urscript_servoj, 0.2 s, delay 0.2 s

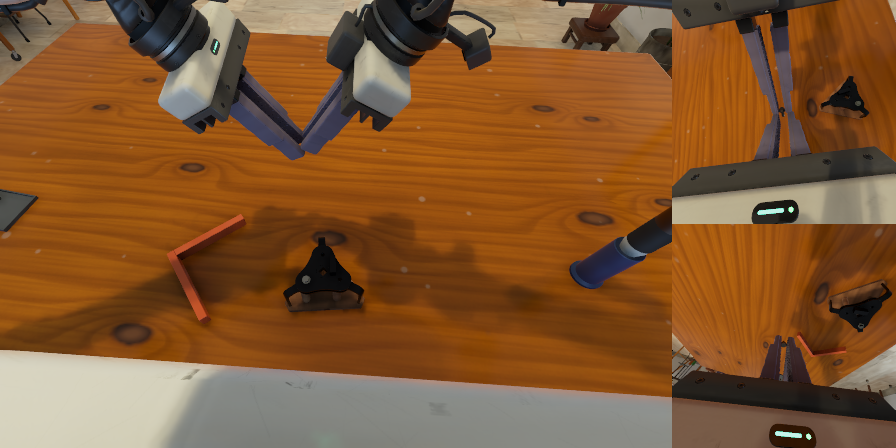R joints 107 26 -97 102 -75 56 -18, 460 56 171, 14 50 -85, -99 0 -16, 11. L joints 109 50 -103 111 -68 56 -37, 461 84 159, 14 -52 -84, -99 0 -16, 15. Torso joints 257. Base. Head 4 57. Camera 140 5 453, 54 4 -84, 6 -100 0
servoj([1.8591, 0.4511, -1.6921, 1.7766, -1.3119, 0.9720, -0.3157]) # right
rq_move(234) # right
servoj([1.9054, 0.8693, -1.8002, 1.9322, -1.1849, 0.9808, -0.6417]) # left
rq_move(226) # left
set_torso([0.257])
set_base([0.000, 0.000, 0.0000])
set_head([0.0643, 0.9936])

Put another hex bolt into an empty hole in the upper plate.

servoj([1.8601, 0.4513, -1.6926, 1.7784, -1.3125, 0.9715, -0.3136]) # right
rq_move(255) # right
servoj([1.9240, 0.8892, -1.7859, 1.9376, -1.1641, 1.0093, -0.6492]) # left
